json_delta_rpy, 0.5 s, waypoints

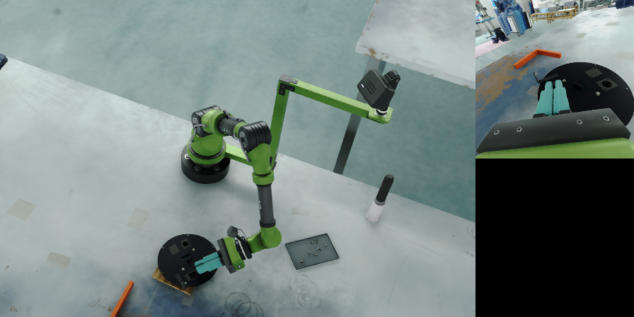R 409 164 817, 60 -72 -35, -77 -64 1, 6. Camera 1297 494 2383, -64 -19 -75, -37 92 9

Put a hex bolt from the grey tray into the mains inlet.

{"arm": {"position": {"x": 0.0, "y": 0.0, "z": -2.3}, "rotation": {"roll": -0.2, "pitch": 0.2, "yaw": 0.0}, "grip": 0.06}}
